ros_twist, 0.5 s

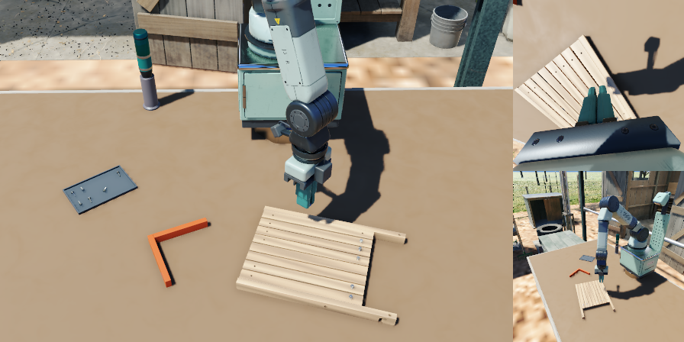R 390 15 95, 0 0 -100, -77 63 0, 6. Camera 1209 -91 915, -74 0 -67, 1 100 0

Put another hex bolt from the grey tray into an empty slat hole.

twist: {linear: {x: 0.041, y: 0.186, z: -0.025}, angular: {x: 0.35, y: -0.26, z: 0.14}}
gripper: {position: 0.000}
